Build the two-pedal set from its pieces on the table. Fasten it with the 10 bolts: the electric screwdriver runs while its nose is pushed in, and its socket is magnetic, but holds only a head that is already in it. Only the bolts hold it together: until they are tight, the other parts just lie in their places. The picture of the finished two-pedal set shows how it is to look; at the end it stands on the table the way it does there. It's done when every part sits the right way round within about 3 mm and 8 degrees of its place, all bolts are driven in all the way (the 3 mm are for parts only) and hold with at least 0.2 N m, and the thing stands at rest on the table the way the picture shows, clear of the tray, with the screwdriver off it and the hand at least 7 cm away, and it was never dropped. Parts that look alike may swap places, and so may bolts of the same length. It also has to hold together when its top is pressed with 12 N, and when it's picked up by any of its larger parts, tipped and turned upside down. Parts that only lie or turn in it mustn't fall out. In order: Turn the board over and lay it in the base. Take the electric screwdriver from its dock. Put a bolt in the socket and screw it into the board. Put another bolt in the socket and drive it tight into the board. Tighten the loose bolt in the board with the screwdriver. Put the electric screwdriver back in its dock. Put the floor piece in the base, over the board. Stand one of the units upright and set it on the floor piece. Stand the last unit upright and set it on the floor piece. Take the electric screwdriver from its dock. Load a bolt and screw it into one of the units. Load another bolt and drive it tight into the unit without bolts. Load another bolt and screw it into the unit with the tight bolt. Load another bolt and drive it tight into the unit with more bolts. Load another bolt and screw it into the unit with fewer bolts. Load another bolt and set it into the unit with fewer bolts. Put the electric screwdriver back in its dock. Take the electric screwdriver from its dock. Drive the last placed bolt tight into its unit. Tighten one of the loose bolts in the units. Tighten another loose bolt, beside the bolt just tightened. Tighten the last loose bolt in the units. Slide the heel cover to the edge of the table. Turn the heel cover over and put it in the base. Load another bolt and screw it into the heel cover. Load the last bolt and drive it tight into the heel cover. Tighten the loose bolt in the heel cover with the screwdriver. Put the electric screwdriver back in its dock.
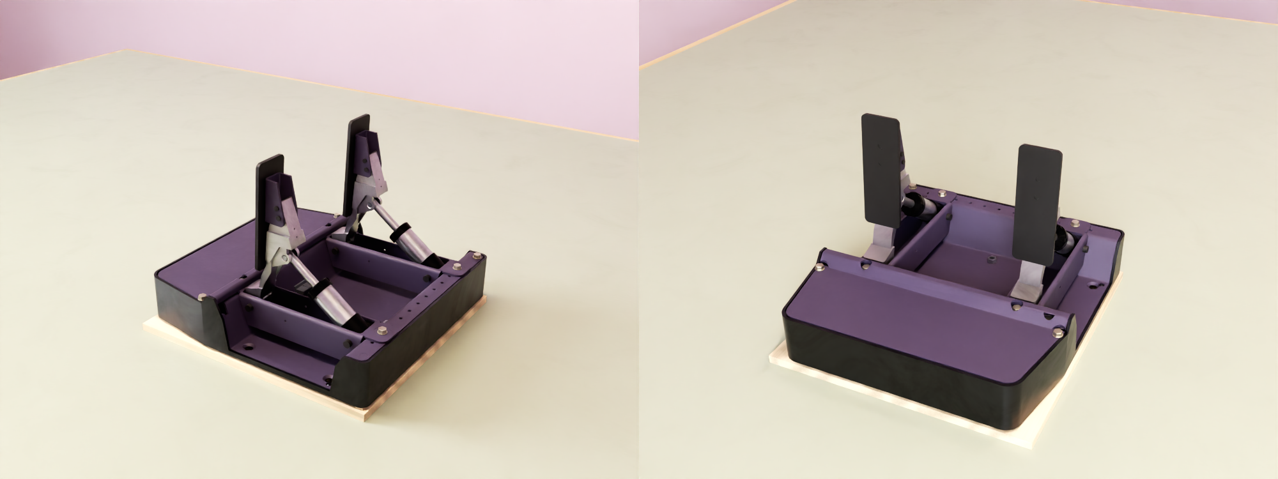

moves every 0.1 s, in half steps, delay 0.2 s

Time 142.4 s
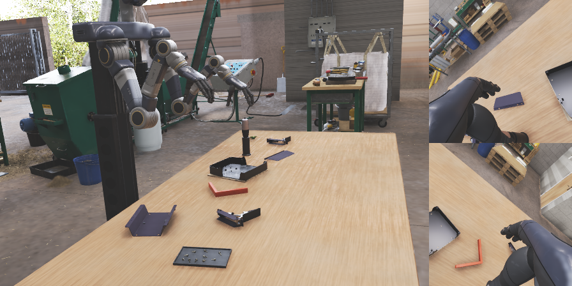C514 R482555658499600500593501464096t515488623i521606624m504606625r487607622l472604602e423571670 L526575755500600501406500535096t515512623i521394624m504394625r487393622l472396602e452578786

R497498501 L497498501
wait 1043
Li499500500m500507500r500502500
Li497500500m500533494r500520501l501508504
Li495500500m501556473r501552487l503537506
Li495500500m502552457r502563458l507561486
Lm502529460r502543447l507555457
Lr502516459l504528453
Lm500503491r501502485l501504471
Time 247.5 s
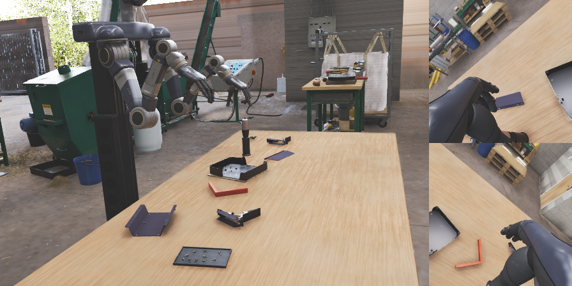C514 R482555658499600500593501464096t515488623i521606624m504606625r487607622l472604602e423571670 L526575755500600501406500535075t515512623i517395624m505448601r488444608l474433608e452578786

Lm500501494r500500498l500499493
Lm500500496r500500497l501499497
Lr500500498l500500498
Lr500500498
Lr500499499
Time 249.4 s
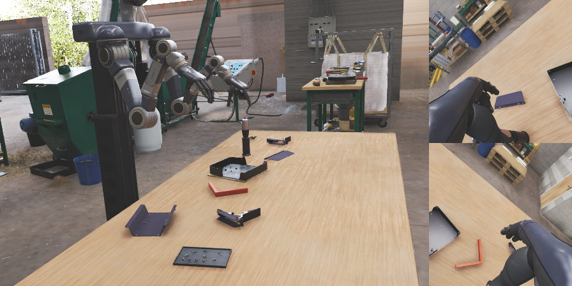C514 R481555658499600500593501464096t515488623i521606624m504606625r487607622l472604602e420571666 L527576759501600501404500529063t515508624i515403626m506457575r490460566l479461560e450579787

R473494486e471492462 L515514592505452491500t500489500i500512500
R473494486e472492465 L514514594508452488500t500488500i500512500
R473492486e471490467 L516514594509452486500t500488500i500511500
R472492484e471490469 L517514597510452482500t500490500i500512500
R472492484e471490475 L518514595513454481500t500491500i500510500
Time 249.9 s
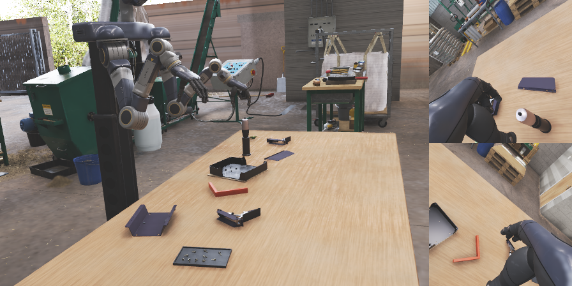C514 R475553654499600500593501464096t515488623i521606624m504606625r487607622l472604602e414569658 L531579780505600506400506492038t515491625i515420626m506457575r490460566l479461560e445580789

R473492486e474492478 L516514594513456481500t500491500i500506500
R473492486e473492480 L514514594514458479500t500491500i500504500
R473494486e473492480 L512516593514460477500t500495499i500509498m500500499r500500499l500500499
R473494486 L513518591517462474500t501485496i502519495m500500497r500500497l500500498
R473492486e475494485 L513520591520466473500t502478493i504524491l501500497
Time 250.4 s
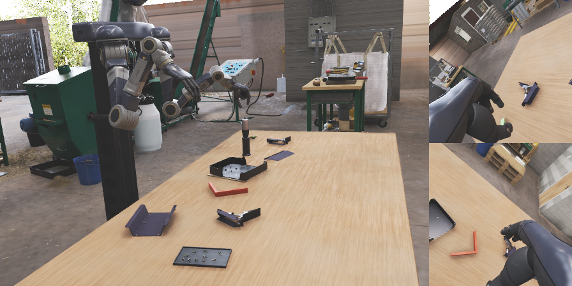C514 R468552650500600500593500464096t515488623i521606624m504606625r487607622l472604602e406567651 L536583806516596521415525453017t515476625i515432626m506457574r490460566l479461560e438581790

R472492484 L514518594521468471500t499501501i499493502m500500501r500500501l500500501
R472492482e473492486 L515516596521468471500t499509503
R474494485 L517516593522472472500i497484504l500500502
R475494487e476494490 L518516589522478474500
R477492488 L517518586523482476500
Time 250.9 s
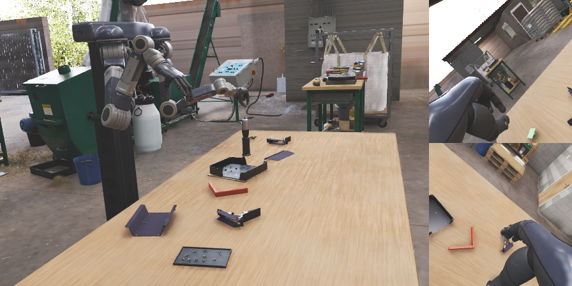C514 R461550645500600500593500464096t515488623i521606624m504606625r487607622l472604602e399565647 L540588833528585545443552437005t515468623i516440625m506457574r490460565l478461559e435581791

R477492488e477490488 L516518582522486478500
R480494491 L516514565517490481500
R486496493e479492493 L509510548513492487500
L502504524506496494500
hold
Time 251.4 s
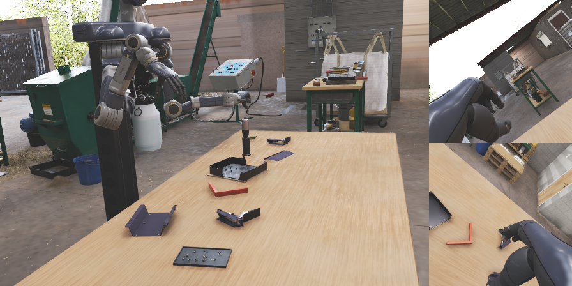C514 R455548642499600500593501464096t515488623i521606624m504606625r487607622l472604602e393563645 L546592855536567565466574442013t515473624i515434625m506456574r490460566l479461560e440581791

R497500501
hold
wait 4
R497504501 L499504502
R497516501e501516498 L499514502e502518501
R497528501e501530496 L497528501e500534500
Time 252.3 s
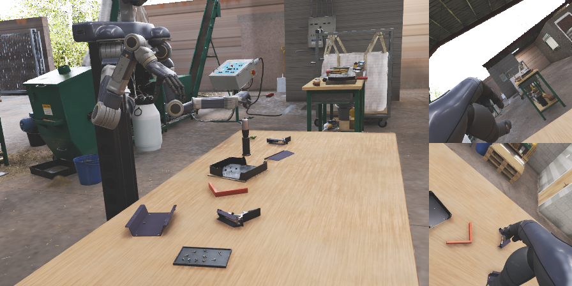C514 R455548641499600500593501464096t515488623i521606624m504606625r487607622l472604602e391563645 L546592858536564567469577444013t515473624i515434625m506456574r490460566l479461560e442580791

R497540501e502542494 L497540501e500546500
R498550499e501550498 L500550500e500552500
R498558499e503560497 L499558502e502562501
R497562501e505566493 L497562501e500572500
R497566501e505572487 L497566501e501582498
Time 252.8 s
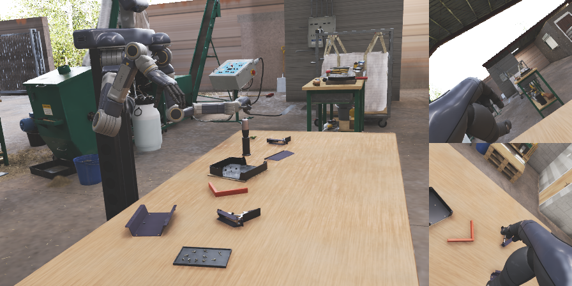C514 R455558641499600500593501464096t515488623i521606624m504606625r487607622l472604602e391572645 L546601858536564567469576444013t515473624i515434625m506456574r490460566l479461560e442589791

R497566501e507574481 L497566501e501590498
R497564501e512576472 L500562500e503596499
R497558501e514572465 L500556500e501600498
R497550501e516566459 L499546502e501598498
R496538501e517558457 L499536502e501592498
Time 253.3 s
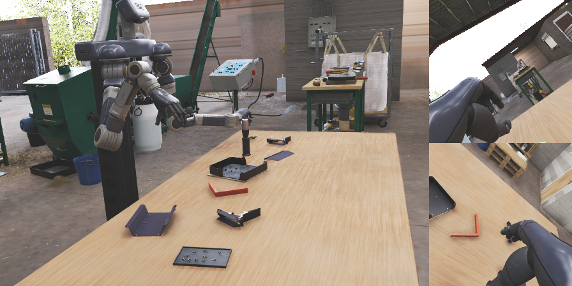C514 R455575641498600500593502464096t515488623i521606624m504606625r487607622l472604602e389587649 L546619858537564567469577444013t515473624i515434625m506456574r490460566l479461560e442601792

R496526501e517544457 L497524501e501578498
Re516528461 Le501560498
Re512514470 Le501540498
R497500501 L500498500
hold
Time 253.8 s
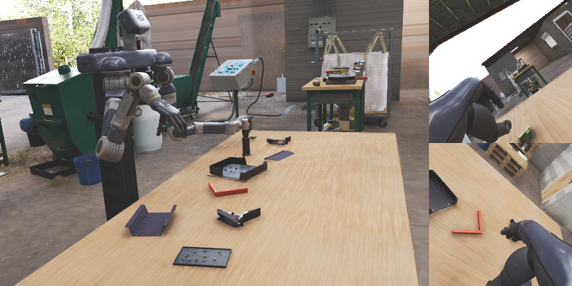C514 R455584641499600500593501464096t515488623i521606624m504606625r487607622l472604602e391598645 L546628859536564567469577444013t515473624i515434625m506456574r490460566l479461560e442616791

hold
hold
hold
hold
hold
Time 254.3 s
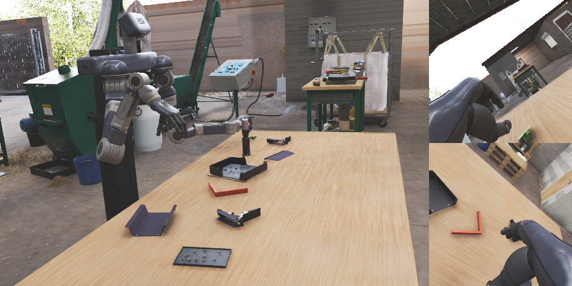C514 R455584641499600500593501464096t515488623i521606624m504606625r487607622l472604602e391598644 L546628859536564567469577444013t515473624i515434625m506456574r490460566l479461560e442616791

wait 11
L497502501
L499510502
L500522500
L500534500501500498500
L499542502
L499544502
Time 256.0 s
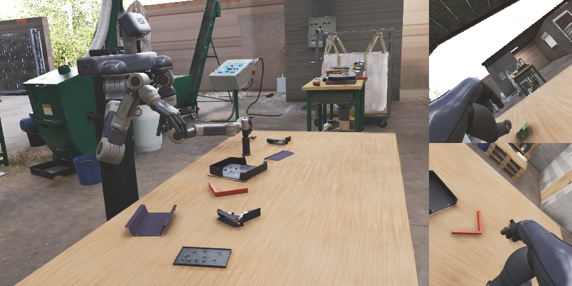C514 R455584641499600500593501464096t515488623i521606624m504606625r487607622l472604602e391598644 L546633858537564567469577444013t515473624i515434625m506456574r490460566l479461560e442616792

L501540503
L504528508
L506514513
L506506515
L507502517
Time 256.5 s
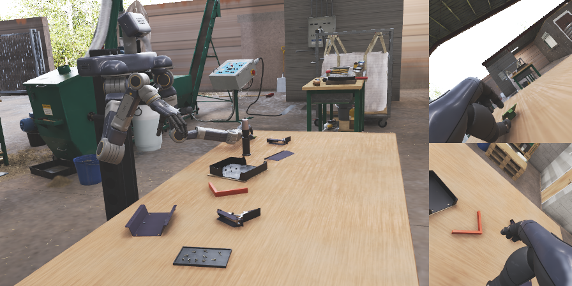C514 R455584641499600500593501464096t515488623i521606624m504606625r487607622l472604602e391598644 L547641860537564568470577444010t515471624i515434625m506456574r490460566l479461560e445616792

L506502515t500503501
Lt500498500i500503500
L499496504t500497500i500504500
L499492502i500504500
L499490502t499497500i500504500
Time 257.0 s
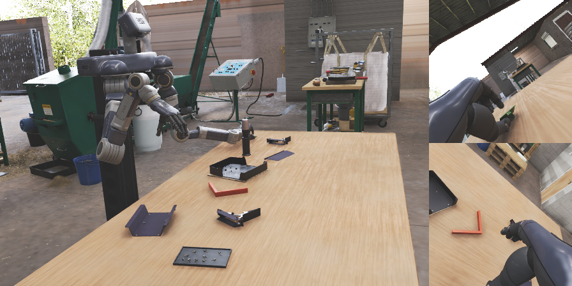C514 R455584641499600500593501464096t515488623i521606624m504606625r487607622l472604602e391598644 L549641862537564567469577444007t515469624i515436625m506457574r490460566l479461560e446616793

L500492500i500504500
Lt500497500i501504500
Lt500497500i500505500
Lt500497500i500505500
Lt500497500i500505500
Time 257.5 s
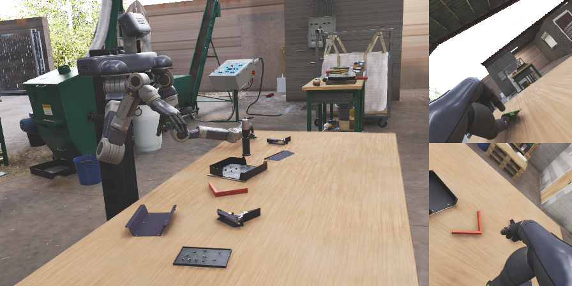C514 R455584641499600500593501464096t515488623i521606624m504606625r487607622l472604602e391598644 L549640862537564567469577444001t515465624i516442625m506457574r490460566l479461560e446616793

L497498501t500497500i501505500
Lt500497501i501505500
Lt500497501
Lt500500499i500502500
Lt501496498i501506498m500500499r500500499l500500499
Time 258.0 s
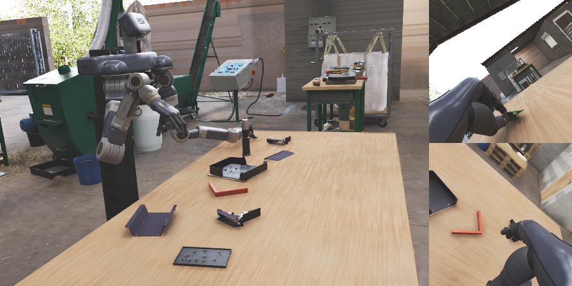C514 R455584641499600500593501464096t515488623i521606624m504606625r487607622l472604602e391598644 L549639862537564567470577444000t515462625i517447626m506457574r490460566l479461560e446616793

Lt501491496i502510496m500500497r500500497l501500497
L500490500t501488496i501510496
L500476500t501487496i501508497m500500497r500500497
L497466501t501488496i501506497m500500497r500500497l501500497
L497464501m500500497
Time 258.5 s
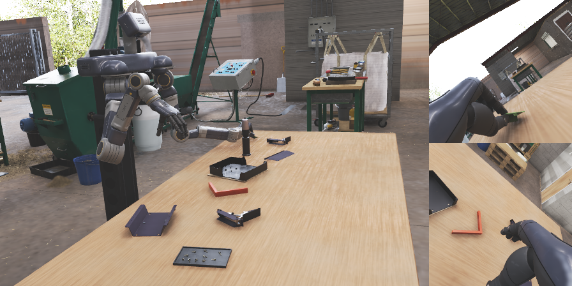C514 R455584641499600500593501464096t515488623i521606624m504606625r487607622l472604602e391598644 L549637862537564567470577444000t515463624i517452625m506456571r490460563l479461557e446616793

L497474501t502488496m500500497r500500497
Lm500500497r500500497l500500498
Lm500500497l500500498
Lm500500497r500499497l500499498
Lm500500497
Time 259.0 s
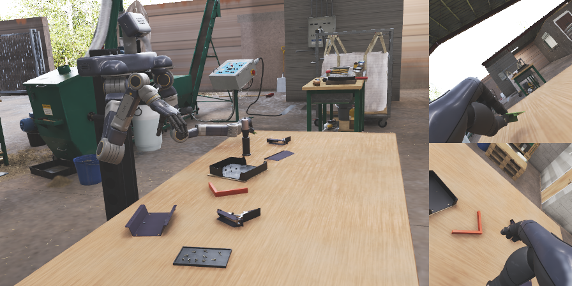C514 R455584641499600500593501464096t515488623i521606624m504606625r487607622l472604602e391598644 L549632862537564567470577444000t515463624i518452625m506456567r490460559l479461554e445616792

Lm500499498l500499499
Lm500499498r499499499l500499499
Lm500499499
Lr499499499l500499499
Lt502487496r500499499
Li500505498r500498499
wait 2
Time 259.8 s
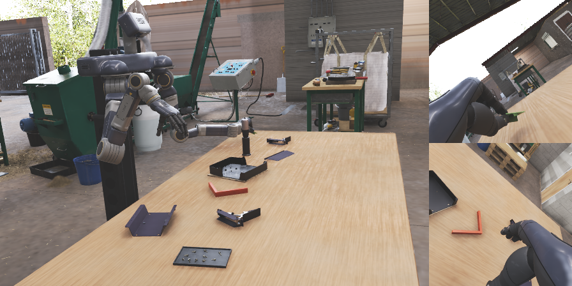C514 R455584641499600500593501464096t515488623i521606624m504606625r487607622l472604602e391598644 L549632862537564567470577444000t515462624i518451625m506455563r490458556l478459551e445616792

hold
hold
hold
hold
hold
Lt503487495i501505498
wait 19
Lt503486495
hold
hold
hold
hold
hold
hold
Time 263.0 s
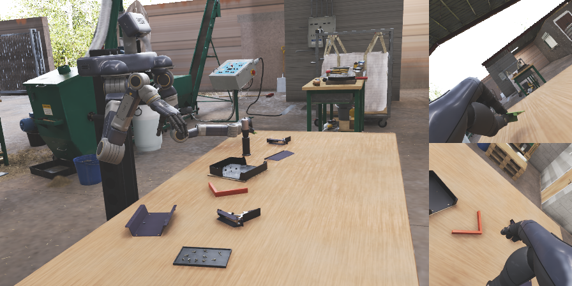C514 R455584641499600500593501464096t515488623i521606624m504606625r487607622l472604602e391598644 L549632862537564567470577444000t515462624i517451625m506455563r490457556l478459551e445616792

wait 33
Ri499500500m500490500r500497501
Ri497500500m500466493r500476499l501488505
Ri495500500m501445471r501442481l505457504
Ri495500500m502450457r502439455l507437481
Rm502472461r502461450l505449456
Rm501491479l503476457
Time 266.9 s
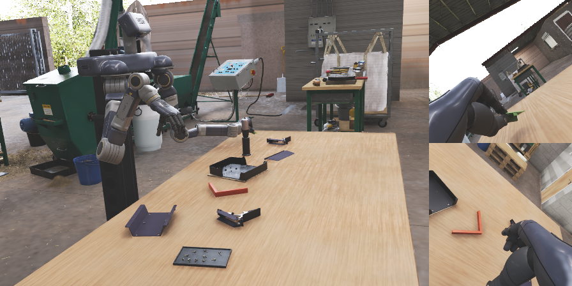C514 R455584641499600500593501464079t515488623i517605624m505560609r487564614l475576609e391598644 L549632862537564567470577444000t515462624i517451625m506455563r490457556l478459551e445616792

Rm501497492r501499488
Rm500500494l500501491
Rr501500498l500501497
Rr500500498l500501497
Rr500501496
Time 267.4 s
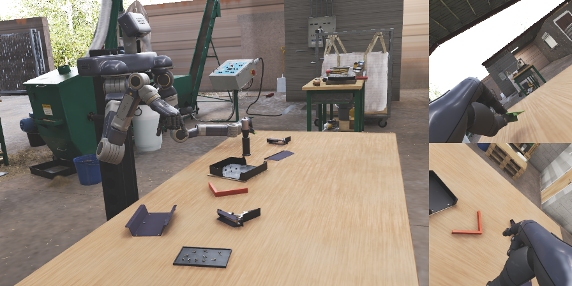C514 R455584641499600500593501464071t515488623i515605624m506543576r490540570l478538561e391598644 L549632862537564567470577444000t515462624i517451625m506455563r490457556l478459551e445616792

hold
Rr500500498
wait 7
Lt502487495
hold
hold
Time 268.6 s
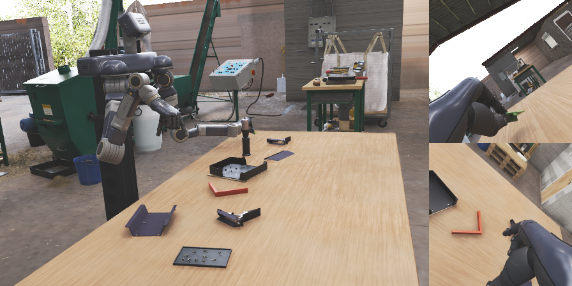C514 R455584641499600500593501464072t515488623i515605624m506544574r490540566l478539559e391598644 L549632862537564567470577444000t515462624i517451625m506455563r490457556l478459551e445616792

hold
hold
hold
hold
hold
hold
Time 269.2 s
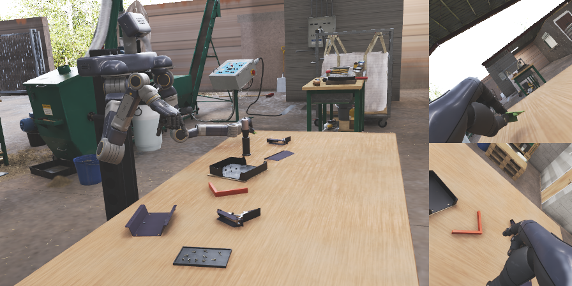C514 R455584641499600500593501464072t515488623i515605624m506544574r490540566l478539559e391598644 L549632862537564567470577444000t515462624i517451625m506455563r490457556l478459551e445616792

hold
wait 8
Lt503487496
hold
hold
hold
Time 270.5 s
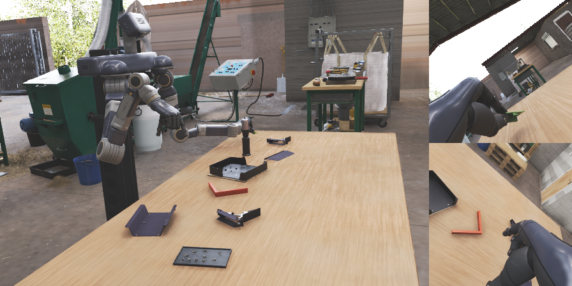C514 R455584641499600500593501464072t515488623i515605624m506544574r490540566l478539559e391598644 L549632862537564567470577444000t515461624i517450625m506455563r490457556l478459551e445616792

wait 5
R499498502498498499500t500504501i500495502 L498496499
R502496507497492497500 L496480488499506504500
R507496511495486496500t500508501i500491501e491494495 L492462474499514510500
R514494515494480494500t500514501i500487501e482488490 L490440463497522514500
R518490521493474491500t500513500i500489500e479486486 L487424451496530518500
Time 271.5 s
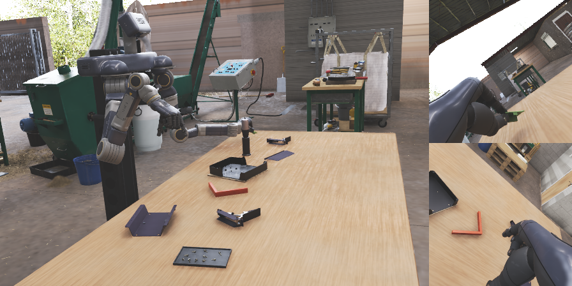C514 R456584642501600499595499468066t515491624i515601625m506544574r490540566l478539559e391598644 L548629860537565566466576444000t515461624i517450625m506455563r490457556l478459551e443616792

R517490523493472491500t500511500i500489500e479486488 L485416444496534518500
R516490520493472491500t500510500i500490500e481488489 L487416440497534520500
R518492521493472491500t500513500i500489500 L487416439497532520500
R520492522493472491500t500511500i500489500 L487414439497534520500i501507497
R522492522493470491500t500510500i500488500 L489412439495534520500
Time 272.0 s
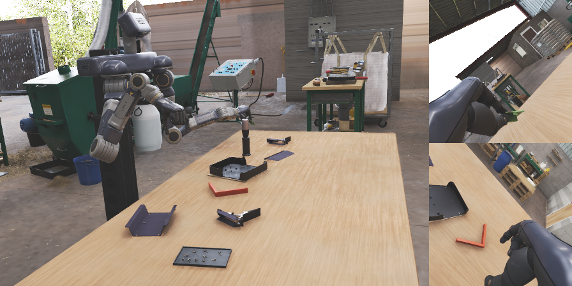C514 R461581647509599493599491492039t515509625i515583626m506544574r490540566l478539559e386595641 L545609846542574552440566455000t515461624i517450625m506455563r490457556l478459551e437617791

R522490522491468490500t500509500i500489500 L489414439495536521500
R521490524491468490500t500509500i500494500 L487424434496538524500
R521488524491468489500t500503499i500494499 L484434431496540524500
R521488524491466489500t501513496i502484495m500500498r500500498l501500498e505496498 L482444428496542524500
R520490522491468490500t502522493i504476491m500500497r500500497 L481454428495544526500
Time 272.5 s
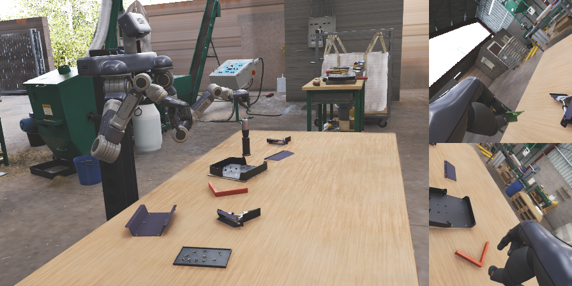C514 R467579652519598489597484519017t515523625i515568626m506544574r490540566l478539559e388595641 L543589829542583537419553474000t515461624i517450625m506455563r490457556l478459551e448615792

R518490521491470490500t501518495i502482494m500500497r500500497l501501497 L482460424495544528500
R518490521493470491500t500508498i500495498m500500497r500500497l501500497 L482462422494544530500
R518490521493468491500t499488504i497517505m500500502r500500502l500500502 L484462418494546530500t502487495
R518492521493470491500t499488504m500500502r500500502l500500502 L486462417492546529500e581442509
R513492517494478492500i498514504l500500503 L491468433494536523500e554452559
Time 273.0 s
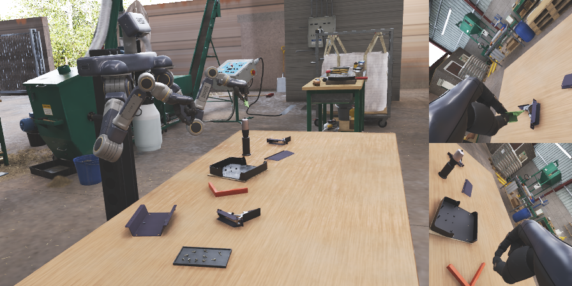C514 R474576659532594489583478551000t516539621i517551621m506544570r490540563l479539556e392594640 L537575805531594517405529513000t515461624i517451625m506455563r490457556l478459551e474603795

R509494511496484494500m500500502r500500501 L492478455496524518500i501506498e527462598
R507494511495486496500 L492486468495518515500e516464594
R507494511495486496500l500500501 L494486468495518515500e516462569
R511494512496484494500 L494480456494522517500e523450557
R516494516494478494500 L491470433494526523500e536430550
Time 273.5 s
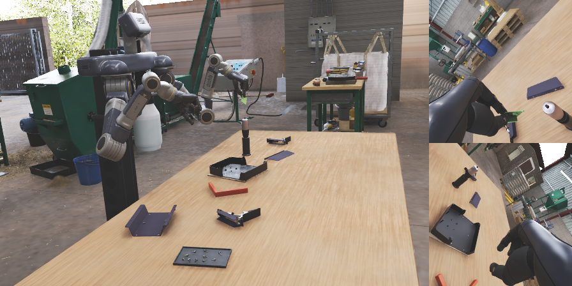C514 R477575662539592490572476566013t515527625i515567625m506544574r490540566l479539559e394593639 L535569790518598507409514538000t515461624i517450625m506455563r490457556l478459551e482594810

R521494520493470491500 L487468421492522529500e545420535
R522492522491466490500 L484472416493510532500e546420514
R522490522491466490500 L485478410493494533500e544424494
R520490522491468489500 L483484407494476536500e541424480
R520490522491468489500 L484490406498466537500e538426469
